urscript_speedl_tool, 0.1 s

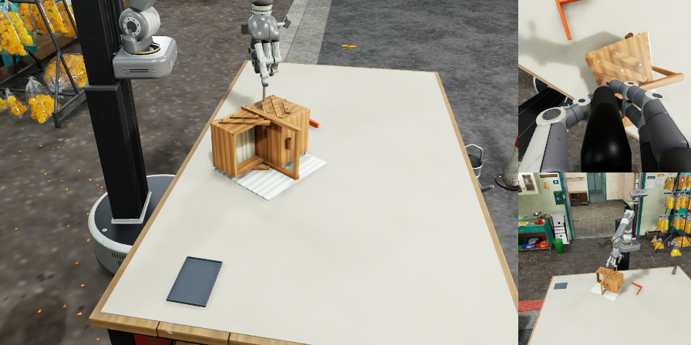R 5 550 1446, -1 100 -2, 42 -1 -91, 18, tips 0 -23 175, 30 16 178, 0 18 177, -30 95 176. Base. Camera 855, 0 55 84, 100 0 0

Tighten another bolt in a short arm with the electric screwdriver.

speedl(in_tool([0.000, 0.000, 0.000, 0.00, 0.00, 0.00]), a=5)
rq_move(250)
set_thumb([0.000, 0.000, 0.000])
set_index([0.000, 0.000, 0.000])
set_middle([0.000, 0.000, 0.000])
set_ring([0.000, 0.000, 0.000])
set_base([0.000, 0.000, 0.00])
